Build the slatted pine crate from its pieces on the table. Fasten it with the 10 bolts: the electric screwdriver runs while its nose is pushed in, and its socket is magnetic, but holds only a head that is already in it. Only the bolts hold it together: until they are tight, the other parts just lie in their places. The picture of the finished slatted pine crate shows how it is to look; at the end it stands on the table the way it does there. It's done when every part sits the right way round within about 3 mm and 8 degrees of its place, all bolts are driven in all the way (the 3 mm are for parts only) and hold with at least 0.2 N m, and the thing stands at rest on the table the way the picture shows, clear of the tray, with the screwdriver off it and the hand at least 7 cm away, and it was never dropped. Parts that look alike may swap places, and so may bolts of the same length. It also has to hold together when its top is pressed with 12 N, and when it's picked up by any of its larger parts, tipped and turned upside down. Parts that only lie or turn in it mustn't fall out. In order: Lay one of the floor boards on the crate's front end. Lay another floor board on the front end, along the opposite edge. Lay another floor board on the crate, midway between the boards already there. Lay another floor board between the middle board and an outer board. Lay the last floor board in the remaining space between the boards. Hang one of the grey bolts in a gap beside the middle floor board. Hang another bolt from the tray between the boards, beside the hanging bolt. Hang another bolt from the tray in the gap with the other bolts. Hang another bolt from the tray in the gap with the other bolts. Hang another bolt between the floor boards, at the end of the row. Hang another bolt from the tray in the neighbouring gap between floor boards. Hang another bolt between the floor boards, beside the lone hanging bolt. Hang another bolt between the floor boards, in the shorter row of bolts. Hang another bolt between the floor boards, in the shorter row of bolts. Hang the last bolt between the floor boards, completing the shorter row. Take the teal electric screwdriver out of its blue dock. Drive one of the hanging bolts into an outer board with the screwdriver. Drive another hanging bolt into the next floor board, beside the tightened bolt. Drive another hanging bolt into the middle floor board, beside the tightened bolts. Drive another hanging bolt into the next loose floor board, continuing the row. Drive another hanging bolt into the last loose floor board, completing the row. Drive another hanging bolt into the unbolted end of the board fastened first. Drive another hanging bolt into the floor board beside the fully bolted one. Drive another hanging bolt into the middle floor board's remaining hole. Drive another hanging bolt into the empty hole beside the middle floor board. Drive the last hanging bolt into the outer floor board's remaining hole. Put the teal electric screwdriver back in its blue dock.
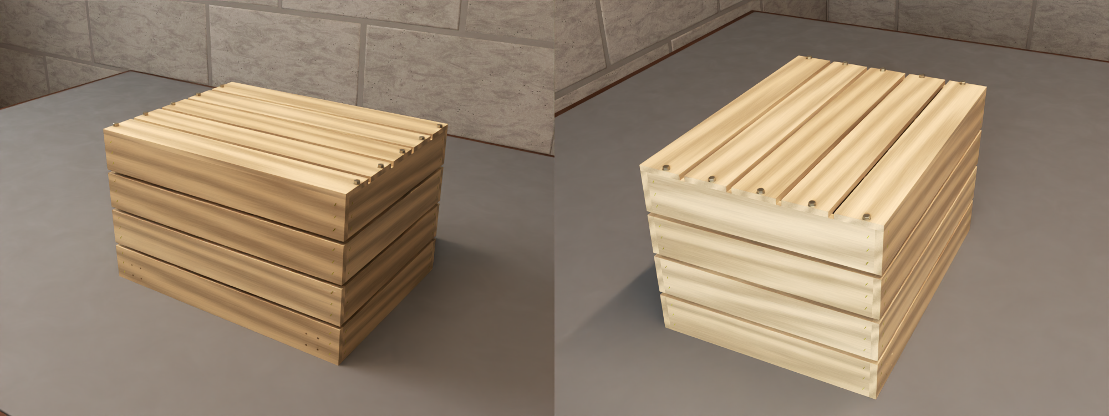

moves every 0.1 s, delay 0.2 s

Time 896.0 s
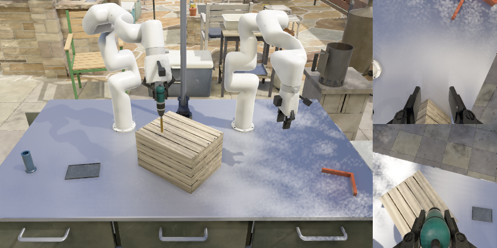C532 R473649535510590458403499474034e402606644 L603686544500600500518500402051e582606647

R500509500
R501507500
R500506500
R500504500
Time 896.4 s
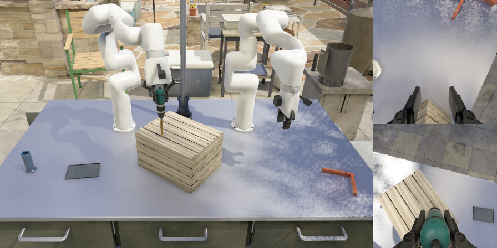C532 R473652535510590458403499474034e401606644 L603686544500600500518500402051e582606647

R500501500
R500501501
R500501501
hold
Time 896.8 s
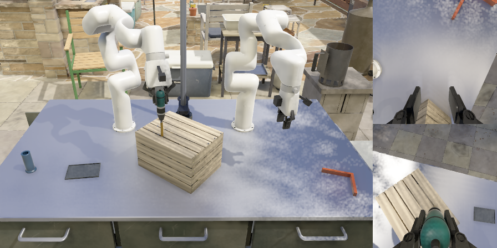C532 R473654535510590459403499474034e401606644 L603686544500600500518500402051e582606647

R500500500
hold
hold
hold
hold
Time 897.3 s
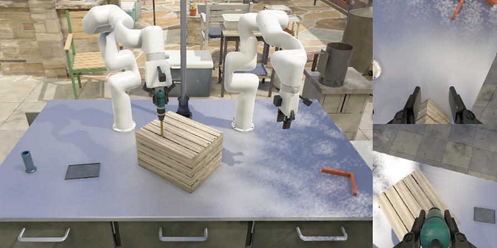C532 R473655535510590458403499474034e401606644 L603686544500600500518500402051e582606647

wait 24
R500501500
R500502500
R501503502499500501500
R503504504498500501500
R503506505498500502500
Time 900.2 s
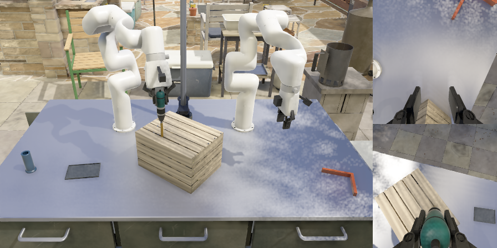C532 R473655535510590458403499474034e401606644 L603686544500600500518500402051e582606647

R502506504498500502500
R503506505498499502500
R504506506497500503500
R505506507496500504500
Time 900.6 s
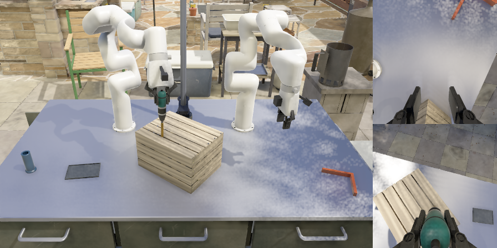C532 R475656537508588454404495474034e401606646 L603686544500600500518500402051e582606647

R505506507496500504500
R504506506497500503500
R504506506496500503500
R504506506496500503500
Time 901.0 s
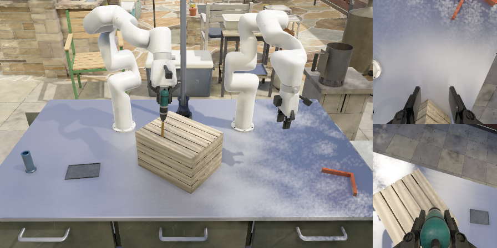C532 R477656540503586448404488474034e401607647 L603686544500600500518500402051e582606647

R504506506496500504500
R505507506496501504500
R504507505496501504500
R504507505497500504500
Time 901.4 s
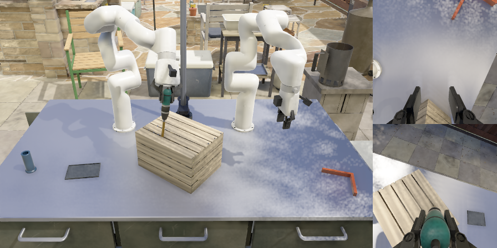C532 R479656542499582442405481475034e401607649 L603686544500600500518500402051e582606647

R503506505497500503500
R499503502500500501500
R495499496504500498500
R492496491508501495500
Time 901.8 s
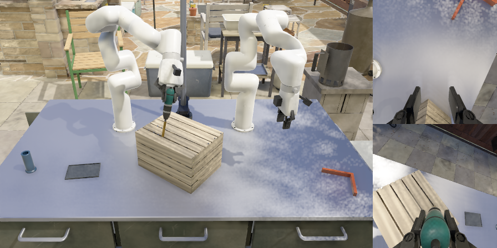C532 R481657545495578437406475476034e402607650 L603686544500600500518500402051e582606647

R492494488509500494500
R491491487509500493500
R491488487509500492500
R490488486509500492500
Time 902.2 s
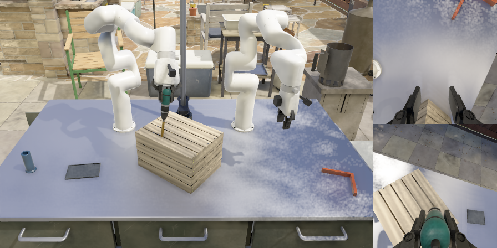C532 R478655541501585447405485474034e402607648 L603686544500600500518500402051e582606647

R490491486509500493500
R494490490505500496500
R499486495
R510483494
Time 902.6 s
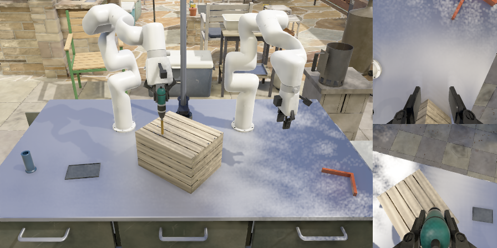C532 R474651535510590459404499473034e401606644 L603686544500600500518500402051e582606647

R522482489500499500500
R535484483500497500500
R543488477499497500500
R546495475500497500500
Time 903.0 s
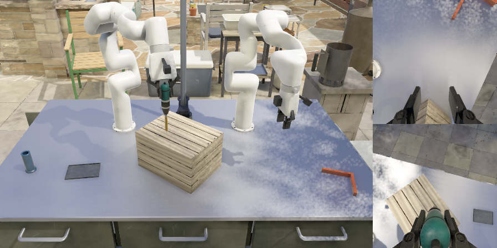C532 R480644531511590459404499472034e405604639 L603686544500600500518500402051e582606647

R546499474500496500500
R544502474499497499500
R544507476499497499500
R537512481499497500500
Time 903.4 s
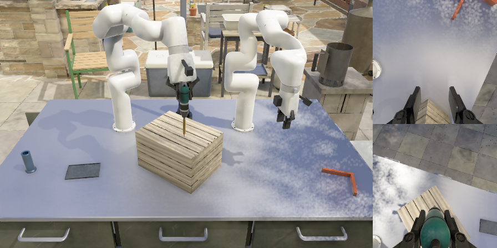C532 R500643520513591460406499467034e418604623 L603686544500600500518500402051e582606647

R527515486499498500500
R515513492
R506507498499499499500
R500501500
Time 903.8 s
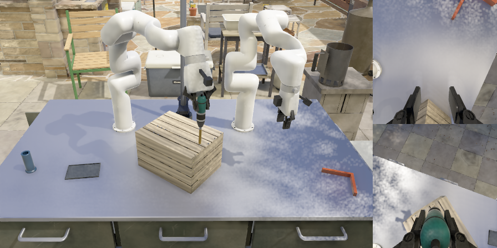C532 R514649512514591460407499464034e429607611 L603686544500600500518500402051e582606647

hold
hold
hold
hold
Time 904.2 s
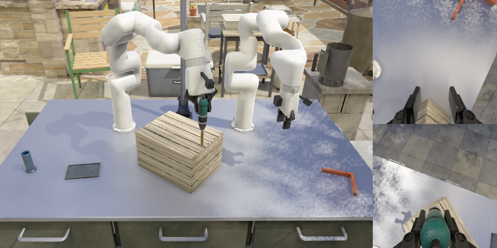C532 R515651512515590460407499464034e430607611 L603686544500600500518500402051e582606647

hold
hold
hold
hold
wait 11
